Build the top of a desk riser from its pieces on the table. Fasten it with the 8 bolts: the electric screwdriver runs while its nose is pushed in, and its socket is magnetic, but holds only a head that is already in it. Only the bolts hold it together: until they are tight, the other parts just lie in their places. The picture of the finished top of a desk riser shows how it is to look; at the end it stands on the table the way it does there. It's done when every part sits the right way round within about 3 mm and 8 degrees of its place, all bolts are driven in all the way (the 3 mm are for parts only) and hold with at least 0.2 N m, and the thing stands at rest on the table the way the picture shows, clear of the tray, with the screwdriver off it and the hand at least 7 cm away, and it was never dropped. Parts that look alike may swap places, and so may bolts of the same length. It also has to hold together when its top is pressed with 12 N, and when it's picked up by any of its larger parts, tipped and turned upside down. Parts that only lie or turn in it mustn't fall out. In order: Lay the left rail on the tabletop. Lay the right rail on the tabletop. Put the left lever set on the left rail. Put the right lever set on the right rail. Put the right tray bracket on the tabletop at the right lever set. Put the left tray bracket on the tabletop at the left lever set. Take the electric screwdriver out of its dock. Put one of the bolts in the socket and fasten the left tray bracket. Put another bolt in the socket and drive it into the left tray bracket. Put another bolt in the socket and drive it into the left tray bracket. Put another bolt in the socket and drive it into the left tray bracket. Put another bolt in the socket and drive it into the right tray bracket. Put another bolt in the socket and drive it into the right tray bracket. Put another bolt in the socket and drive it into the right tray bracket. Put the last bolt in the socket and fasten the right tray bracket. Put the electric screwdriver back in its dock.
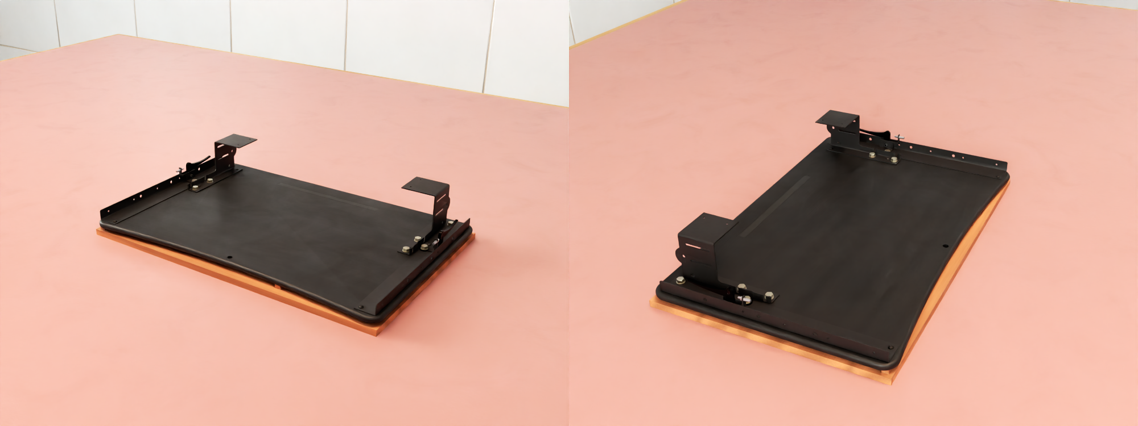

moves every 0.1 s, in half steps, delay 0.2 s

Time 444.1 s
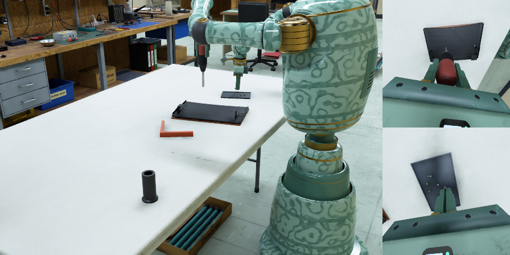C522 R562651749493600505520497598003e626556759 L518593688500600499581499442037e518555617

R474492459520512534500 L538498556
R474490459520512534500 L539496560
R474488459518512536500 L537496558
R474488459516512537500 L536498554
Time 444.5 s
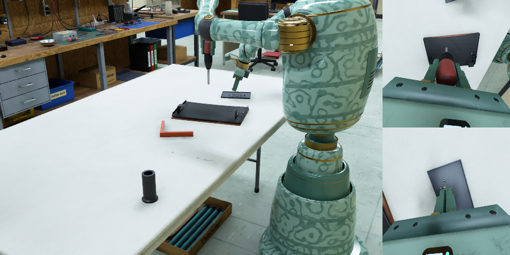C522 R557650741472594520530489595003e626558759 L525593699500600498581499442037e524553628

R476486457516512537500 L529500546
R476486457516512537500 L522502533
R474486457515510539500 L515504523
R474486459515510539500 L508504514
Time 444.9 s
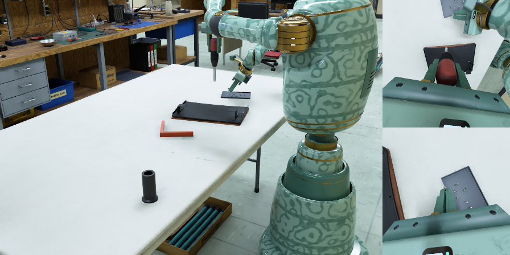C522 R552648734454583533540486591003e622565757 L531593709500600498581499442037e535552639

R476484457515510539500e469558469 L506504507
R477482454515508539500 L502502501
R479482454515506539500
R480484458514506538500
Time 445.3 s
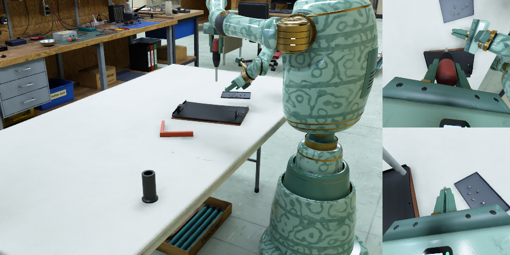C522 R546645725437563545550489586003e617577752 L534595714500600499581499442037e539552643

R478486465512506536500
R477486469511504532500
R476488482509502525500
R476492494506502515500
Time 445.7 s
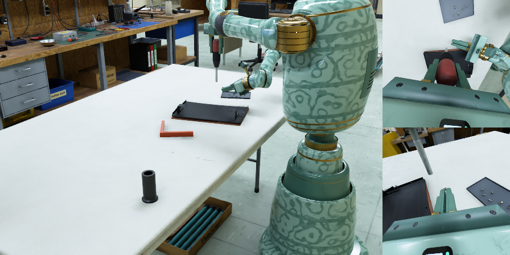C522 R540640715424535555557497582003e613590744 L534595714500600499581499442037e539552643

R476496504504502507500
R484500509501500502500 L502498499
R491498507
hold
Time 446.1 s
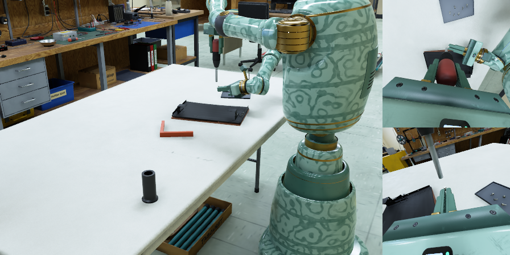C522 R534639714421523558559500581003e610594739 L534595714500600499581499442037e539552643

hold
hold
R500500500
Re494496500
hold
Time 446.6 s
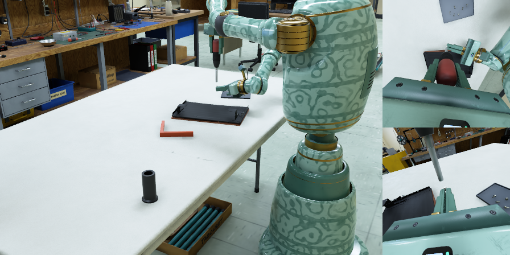C522 R533638715421523557559501581003e609593739 L534595714500600499581499442037e539552643

hold
hold
hold
hold
hold
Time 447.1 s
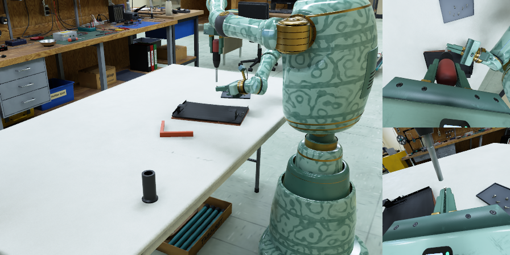C522 R533639715421523557559501581003e609592739 L534595714500600499581499442037e539552643

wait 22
L502498499
L502506501
L502512501
L502514501
L502512501
R502496499 L502508501
